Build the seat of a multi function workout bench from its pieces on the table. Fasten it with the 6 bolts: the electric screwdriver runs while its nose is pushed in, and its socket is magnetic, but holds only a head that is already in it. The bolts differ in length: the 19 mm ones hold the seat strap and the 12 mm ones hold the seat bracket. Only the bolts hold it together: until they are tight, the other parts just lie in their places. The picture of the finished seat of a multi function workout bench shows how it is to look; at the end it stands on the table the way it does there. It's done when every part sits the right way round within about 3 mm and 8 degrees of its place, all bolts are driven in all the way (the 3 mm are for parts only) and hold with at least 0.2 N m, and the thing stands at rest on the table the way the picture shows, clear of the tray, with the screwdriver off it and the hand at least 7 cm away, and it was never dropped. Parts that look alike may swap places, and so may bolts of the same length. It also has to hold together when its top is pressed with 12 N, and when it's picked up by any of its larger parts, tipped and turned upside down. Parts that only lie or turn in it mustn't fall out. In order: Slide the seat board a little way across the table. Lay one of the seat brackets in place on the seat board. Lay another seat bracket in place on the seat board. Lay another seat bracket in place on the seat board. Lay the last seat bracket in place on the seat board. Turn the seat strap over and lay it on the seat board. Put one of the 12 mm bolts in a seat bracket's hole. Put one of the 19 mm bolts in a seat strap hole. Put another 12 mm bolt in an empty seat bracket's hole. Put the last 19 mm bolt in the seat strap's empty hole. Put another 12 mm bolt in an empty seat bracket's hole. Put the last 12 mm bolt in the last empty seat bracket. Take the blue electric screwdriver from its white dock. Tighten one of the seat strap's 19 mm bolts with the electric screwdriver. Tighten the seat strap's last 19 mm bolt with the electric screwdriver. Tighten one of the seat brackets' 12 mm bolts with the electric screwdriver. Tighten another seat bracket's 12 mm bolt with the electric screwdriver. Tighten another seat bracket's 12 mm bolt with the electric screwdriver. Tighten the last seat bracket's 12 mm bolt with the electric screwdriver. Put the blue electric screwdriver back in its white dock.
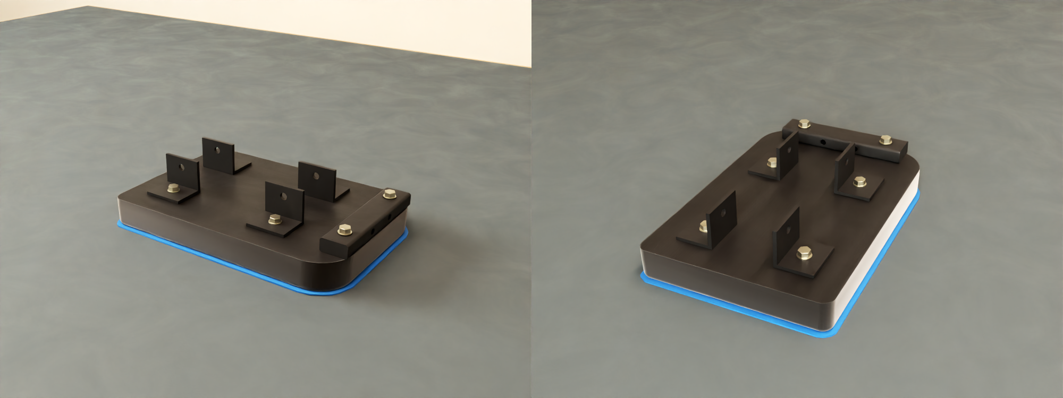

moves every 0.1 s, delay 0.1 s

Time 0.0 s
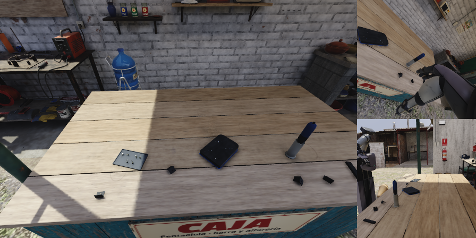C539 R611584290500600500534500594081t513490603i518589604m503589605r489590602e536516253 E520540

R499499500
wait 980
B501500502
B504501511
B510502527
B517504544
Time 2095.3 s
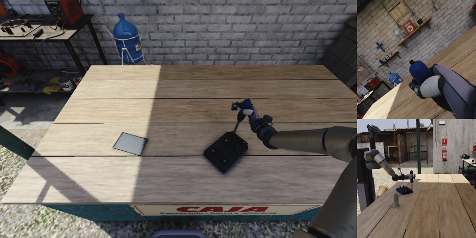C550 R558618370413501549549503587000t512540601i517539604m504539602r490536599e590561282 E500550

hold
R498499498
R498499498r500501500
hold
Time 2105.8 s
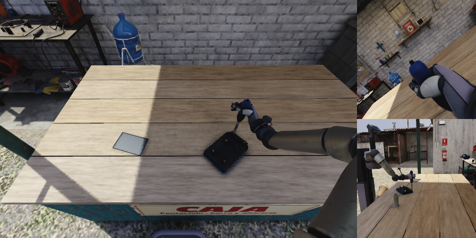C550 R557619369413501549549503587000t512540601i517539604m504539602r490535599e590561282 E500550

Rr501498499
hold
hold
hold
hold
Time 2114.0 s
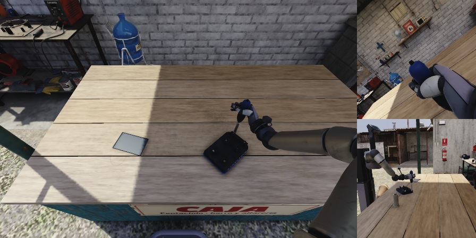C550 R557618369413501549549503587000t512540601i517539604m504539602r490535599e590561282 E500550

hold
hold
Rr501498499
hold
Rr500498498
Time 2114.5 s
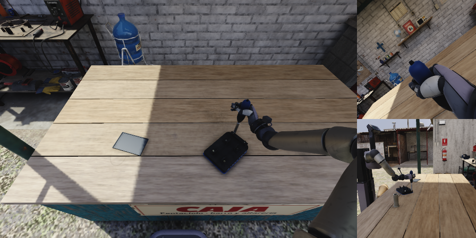C550 R557618369413502549549503587000t512540601i517539604m504539602r491534599e590561282 E500550

hold
Rr500499499
Rr500501501
hold
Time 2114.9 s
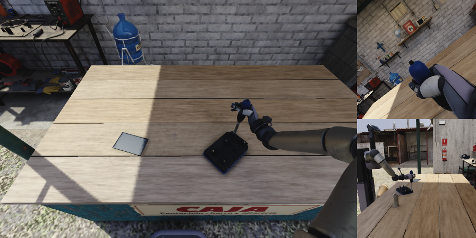C550 R557618369413501549549503587000t512540601i517539604m504539602r491533598e590561282 E500550

hold
Rr500499499
hold
hold
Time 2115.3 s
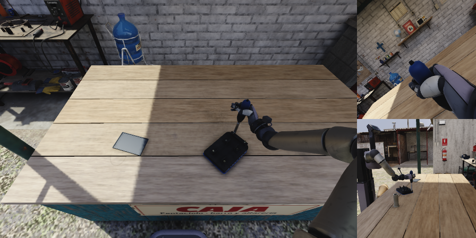C550 R557618369413502549549503587000t512540601i517539604m504539602r491534598e590561282 E500550

hold
Rr500500501
hold
hold
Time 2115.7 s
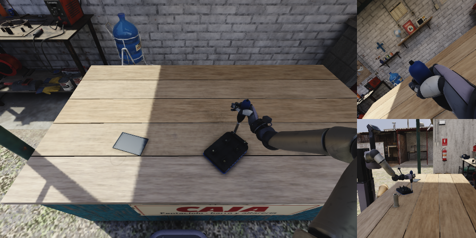C550 R557618369413501549549503587000t512540601i517539604m504539602r490534599e590561282 E500550

Rr501498499
hold
hold
Rr500498498
hold
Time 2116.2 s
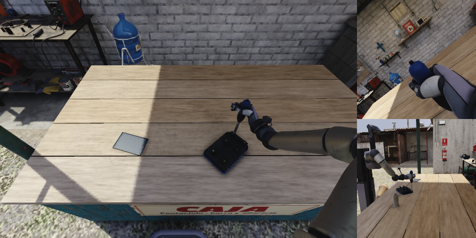C550 R557618369413502549549503587000t512540601i517539604m504539602r491534598e590561282 E500550

Rr500500499
Rr500501501
hold
hold
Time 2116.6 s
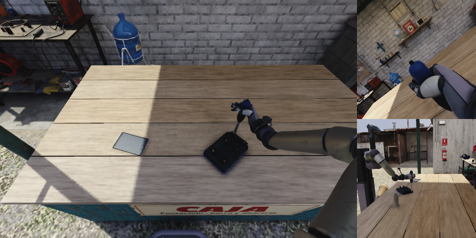C550 R557618369413502549549503587000t512540601i517539604m504539602r491534598e590561282 E500550

hold
hold
Rr500499499
hold
hold
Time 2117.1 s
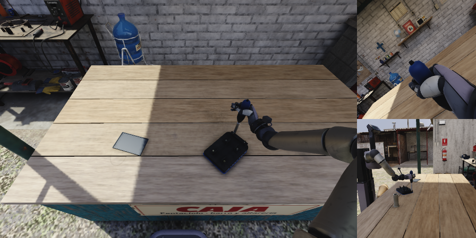C550 R557618369413501549549503587000t512540601i517539604m504539602r490534598e590561282 E500550

hold
Rr500500501
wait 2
Rr501498499
hold
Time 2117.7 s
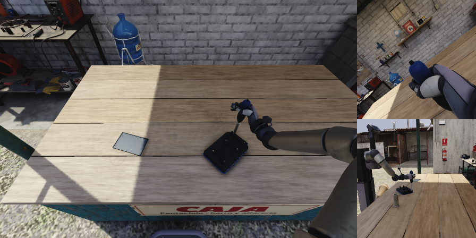C550 R557618369413501549549503587000t512540601i517539604m504539602r491534599e590561282 E500550

hold
Rr500498499
hold
hold
Rr501499500
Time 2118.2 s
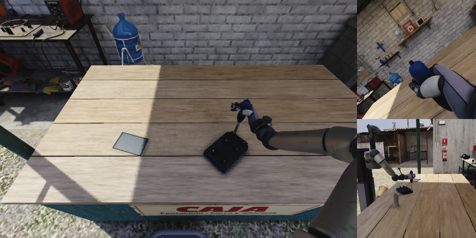C550 R557618369413501549549503587000t512540601i517539604m504539602r490534599e590561282 E500550

hold
hold
Rr501498498
hold
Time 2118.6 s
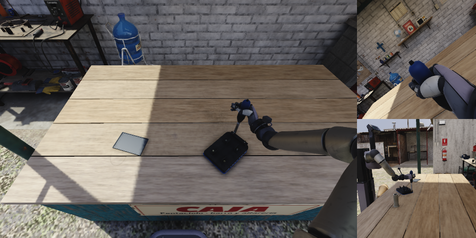C550 R557618369413502549549503587000t512540601i517539604m504539602r491534599e590561282 E500550

Rr500498498
Rr500499498
Rr500500499
Rr500501500
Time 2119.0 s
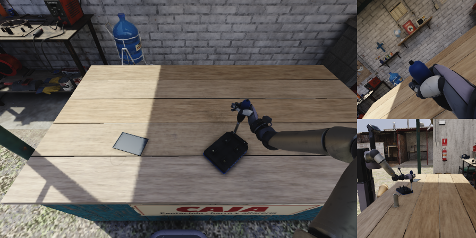C550 R557618369413501549549503587000t512540601i517539604m504539602r492532596e590561282 E500550

Rr499501500
Rr499501500
Rr500501500
Rr500502502
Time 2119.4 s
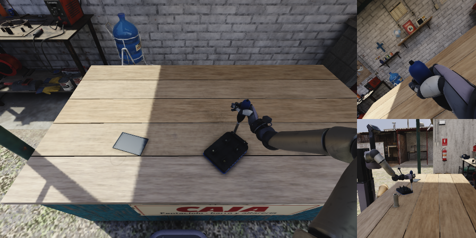C550 R557618369413501549549503587000t512540601i517539604m504539602r491534597e590561282 E500550

hold
Rr500501500
Rr500499499
hold
Rr500501500
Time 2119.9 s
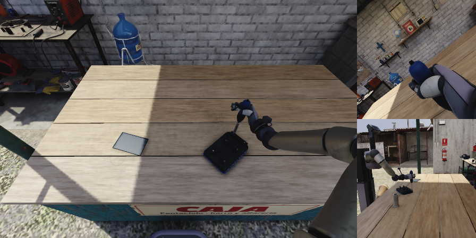C550 R557618369413501549549503587000t512540601i517539604m504539602r491535597e590561282 E500550

Rr500501500
hold
Ri498474482r499504503
hold
hold
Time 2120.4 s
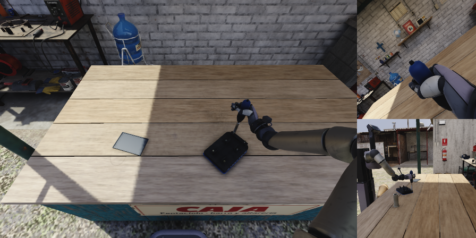C550 R557618369413501549549503587000t512540601i517539604m504539602r490538599e590561282 E500550

Rr500499500
hold
hold
hold
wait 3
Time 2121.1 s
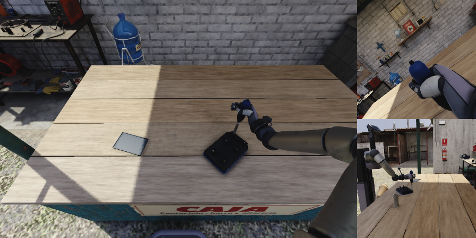C550 R557618369413501549549503587000t512540601i517539604m504539602r490538600e590561282 E500550

hold
hold
hold
hold
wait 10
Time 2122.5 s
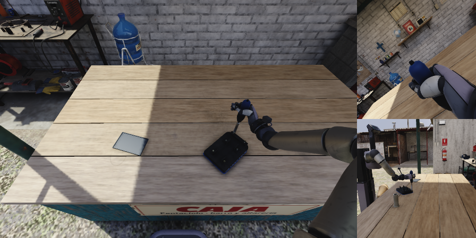C550 R557618369413501549549503587000t512540601i517539604m504539602r490538600e590561282 E500550

hold
hold
hold
hold
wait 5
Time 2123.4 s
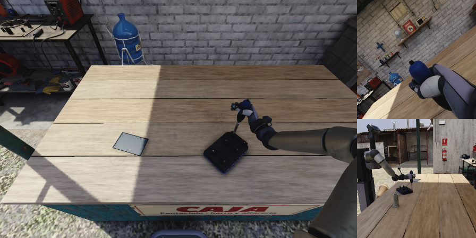C550 R557618369413501549549503587000t512540601i517539604m504539602r490538600e590561282 E500550

hold
hold
hold
hold
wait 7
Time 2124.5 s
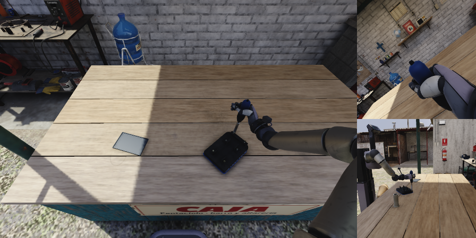C550 R557618369413501549549503587000t512540601i517539604m504539602r490538600e590561282 E500550

hold
hold
hold
hold
Rt511522488
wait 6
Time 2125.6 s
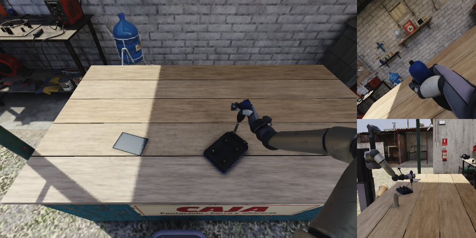C550 R557618369413501549549503587000t512540601i517539604m504539602r490538600e590561282 E500550

hold
hold
hold
hold
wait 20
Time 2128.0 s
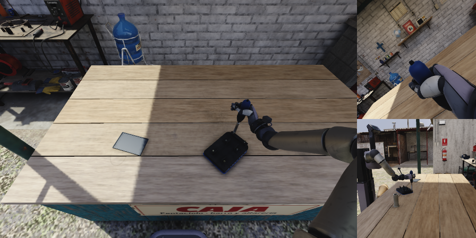C550 R557618369413501549549503587000t512540601i517539604m504539602r490538600e590561282 E500550

hold
hold
hold
hold
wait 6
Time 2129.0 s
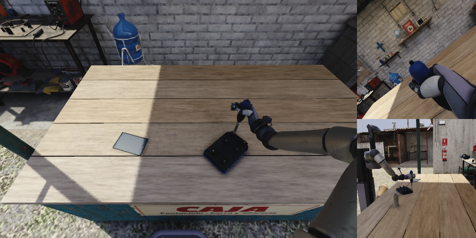C550 R557618369413501549549503587000t512540601i517539604m504539602r490538600e590561282 E500550

hold
hold
hold
hold
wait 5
